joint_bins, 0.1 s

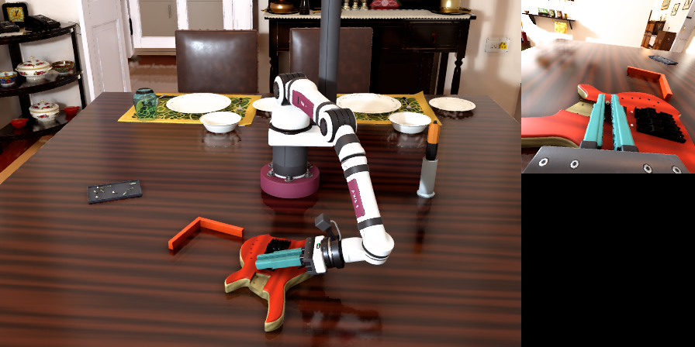R joints -21 84 54 -100 118 -78, 451 -55 799, -11 -96 -26, -99 11 3, 10. Camera 1430 4 1467, -90 -6 -42, -6 100 -1

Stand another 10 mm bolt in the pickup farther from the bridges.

128 128 128 128 128 128 32
